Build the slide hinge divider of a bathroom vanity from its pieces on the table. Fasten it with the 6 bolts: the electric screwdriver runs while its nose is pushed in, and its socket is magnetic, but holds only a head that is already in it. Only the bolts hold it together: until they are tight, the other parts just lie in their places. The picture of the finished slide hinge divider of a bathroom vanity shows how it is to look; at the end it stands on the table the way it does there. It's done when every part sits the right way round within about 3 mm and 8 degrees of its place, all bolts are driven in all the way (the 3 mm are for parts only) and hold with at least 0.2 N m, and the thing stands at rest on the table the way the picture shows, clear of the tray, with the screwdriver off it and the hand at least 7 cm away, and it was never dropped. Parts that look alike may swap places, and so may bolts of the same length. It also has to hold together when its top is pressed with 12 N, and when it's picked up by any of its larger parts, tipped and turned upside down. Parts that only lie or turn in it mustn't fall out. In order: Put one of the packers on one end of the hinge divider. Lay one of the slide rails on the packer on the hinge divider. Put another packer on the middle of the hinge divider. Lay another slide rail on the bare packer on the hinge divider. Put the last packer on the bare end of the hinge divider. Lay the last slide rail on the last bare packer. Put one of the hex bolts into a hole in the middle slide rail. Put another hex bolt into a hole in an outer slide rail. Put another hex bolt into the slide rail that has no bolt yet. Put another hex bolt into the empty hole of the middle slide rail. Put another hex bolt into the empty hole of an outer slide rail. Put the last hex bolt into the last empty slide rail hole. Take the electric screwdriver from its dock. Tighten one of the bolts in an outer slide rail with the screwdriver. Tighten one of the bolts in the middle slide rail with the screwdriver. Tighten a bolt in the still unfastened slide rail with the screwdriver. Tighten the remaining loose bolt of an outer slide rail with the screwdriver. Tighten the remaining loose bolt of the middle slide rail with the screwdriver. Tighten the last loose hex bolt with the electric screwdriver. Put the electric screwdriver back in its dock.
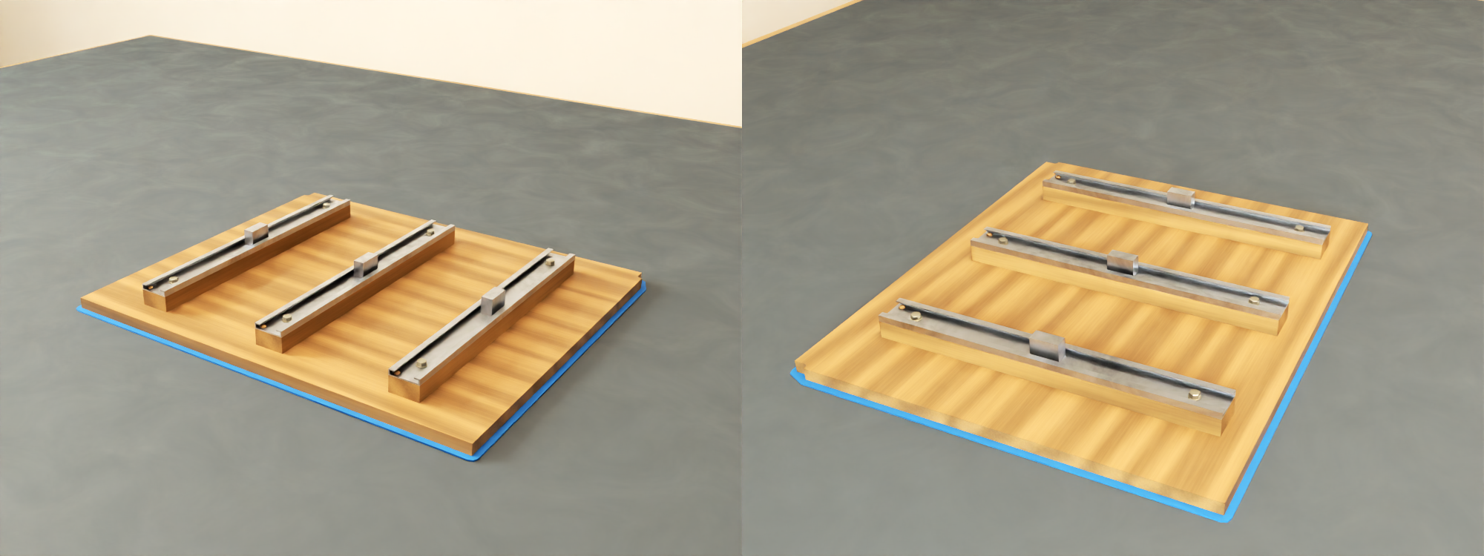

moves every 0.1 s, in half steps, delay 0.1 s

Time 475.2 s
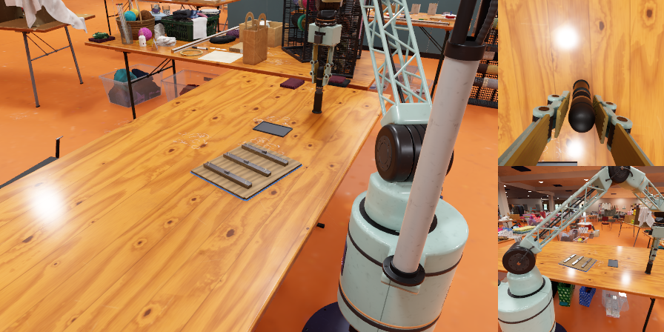C530 R580643690500600501578500437036e588510583

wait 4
R500498500
R500494500
R500484500
R500472500
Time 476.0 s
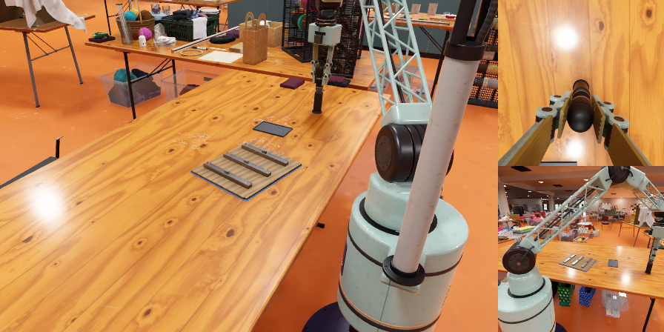C530 R580642690500600501578500437035e588510583

R500460500
R501454502
R500444500
R501434498
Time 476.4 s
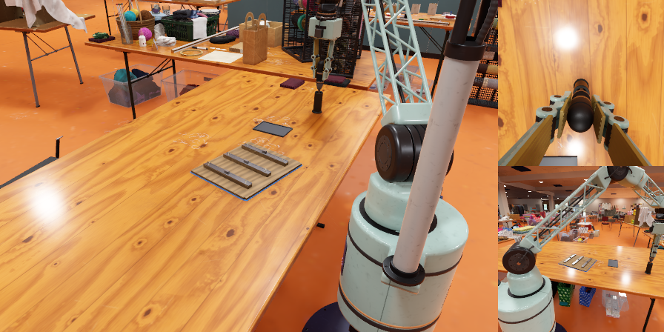C530 R580635690500600501578501437035e588508581

R502420499
R501412502
R499426502
R500450500
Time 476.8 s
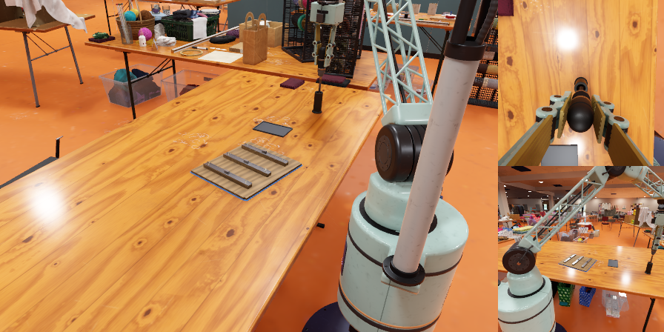C530 R580616690500600502578501437035e589502576

R500478500
R500492500
hold
hold
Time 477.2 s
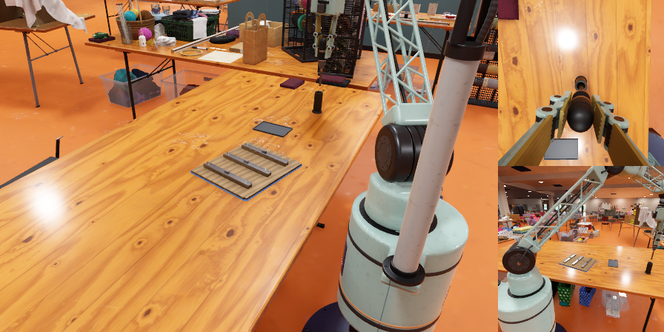C530 R580612690500600501578500437035e589502576

hold
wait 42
R493496492
R480498477
R464498457
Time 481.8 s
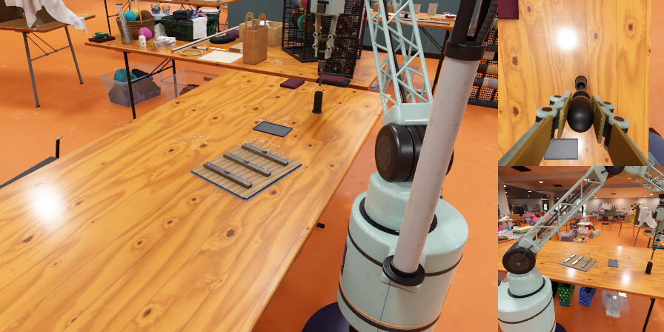C530 R580612689500600501578500437035e589502575

R445502435
R435504424
R436508419
R438510419
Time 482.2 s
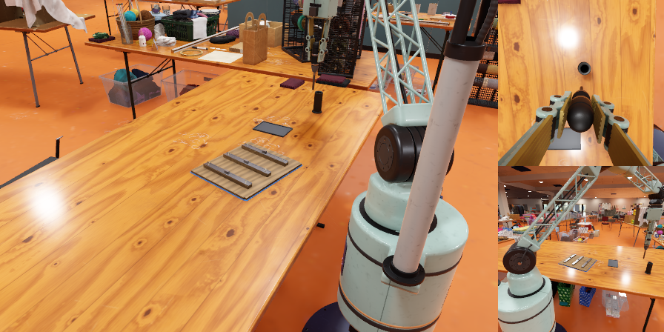C530 R569613677501600503578501437035e583493565

R436514421
R437514423
R437514425
R437512423
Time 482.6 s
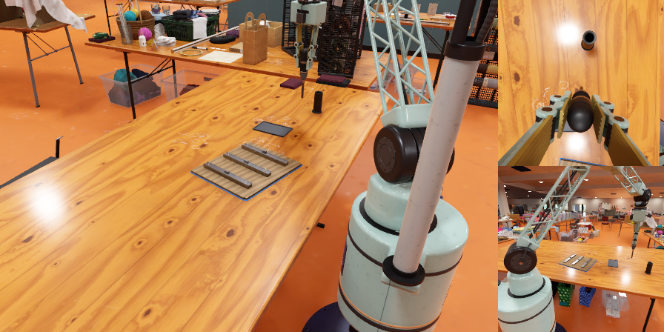C530 R555617659501600503578501437035e577484553

R436510421
R436506419
R433504418
R433506418
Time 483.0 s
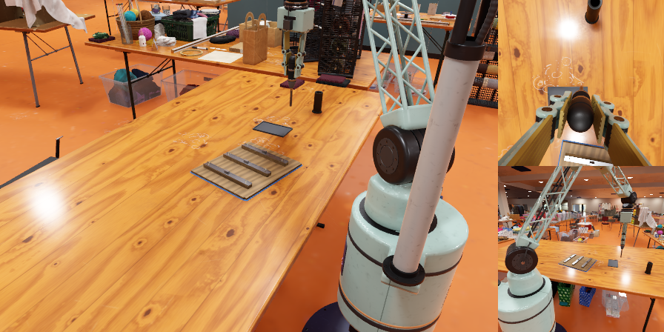C530 R539620640501600503578501437035e570477540

R434508420
R432508420
R430508421
R430508421
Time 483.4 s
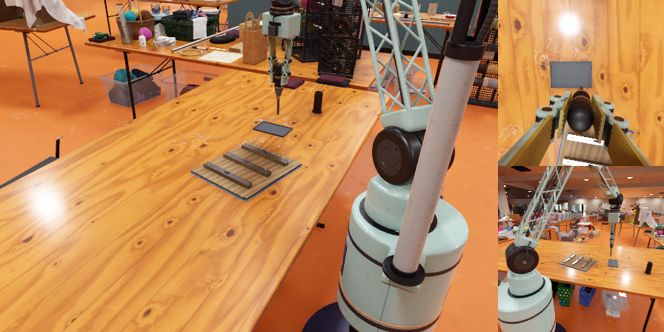C530 R524622622501600503578501437035e564473530

R432510422
R436512421
R436516421
R438518421
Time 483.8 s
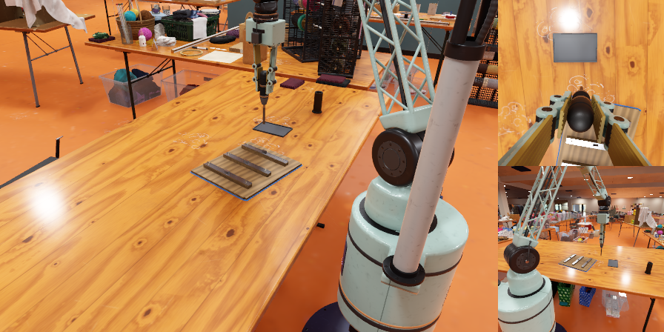C530 R509625604501600503578501437035e558470522

R439522424
R450524438
R468522464
R485520486497500503500
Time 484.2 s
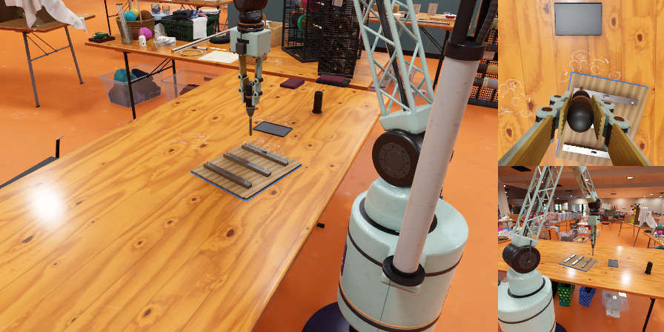C530 R498631589501600503578501437035e552470517

R495512497
R501504502
R501500504
hold
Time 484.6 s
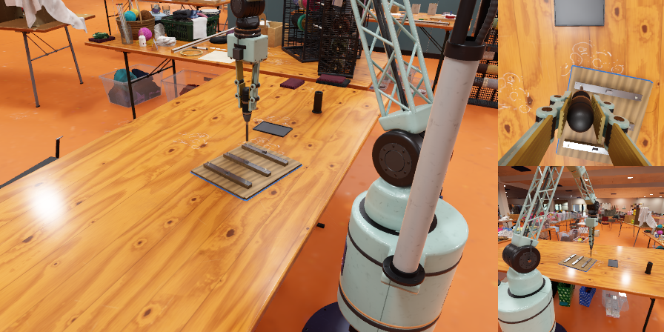C530 R497633588500600501578501437035e551471519

R500500500
hold
hold
hold
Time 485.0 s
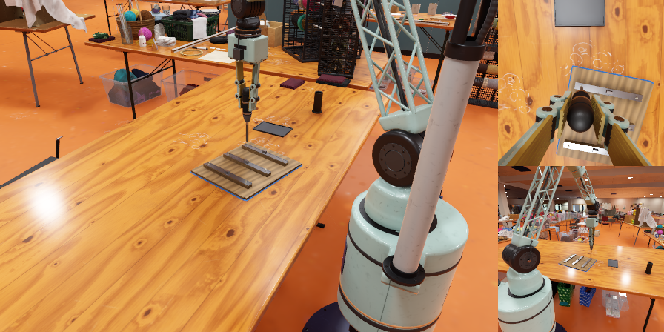C530 R497634588500600502578501437035e551471519

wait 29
R500502500
R500506500
R499508498
R499508498
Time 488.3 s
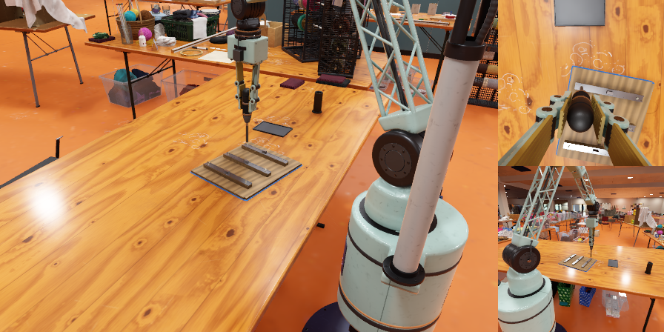C530 R497635588500600501578501437035e551471519

R499508498
R500508500
R500506500
R500506500
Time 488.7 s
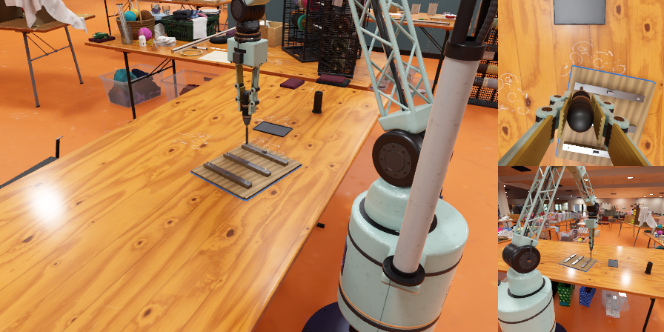C530 R496637588500600502578501437035e550472520

hold
hold
R500504500
R500506500
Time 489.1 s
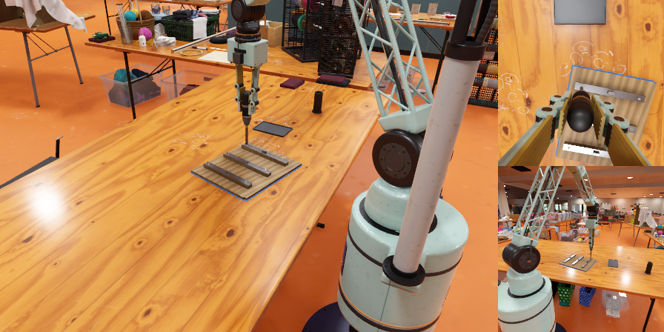C530 R496637588500600501578501437035e550472520

hold
R502506499
hold
R499506498
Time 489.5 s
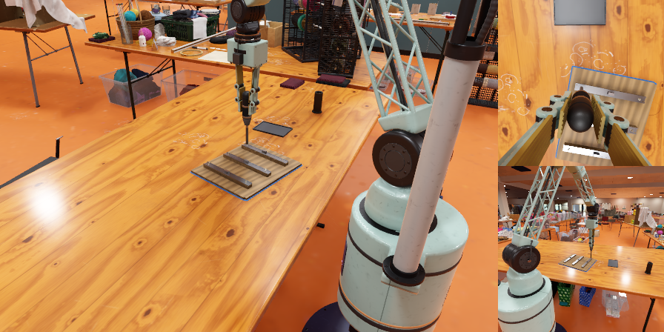C530 R496637588500600502578501438035e550472520

R500506500
hold
R502506499
R502506499
